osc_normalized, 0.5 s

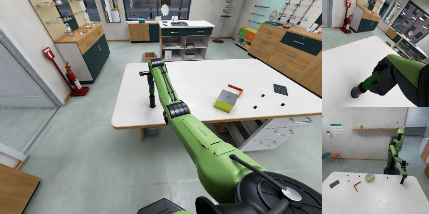R 766 -192 945, 0 0 -100, 100 -8 0, 28, tips 15 25 124, 23 68 125, 6 69 125, -10 43 56. Base. Head -20 45. Camera 127 -28 1406, 66 -24 -71, -34 -94 0

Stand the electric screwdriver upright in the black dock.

[-0.004, 0.000, -0.055, 0.000, 0.000, 0.000, 0.72, 0.000, 0.000, 0.000, 0.000, 0.000, 0.000, 0.000, 0.000, 0.000, 0.000, 0.000, 0.000, 0.000, 0.000, 0.000, 0.000, 0.000]
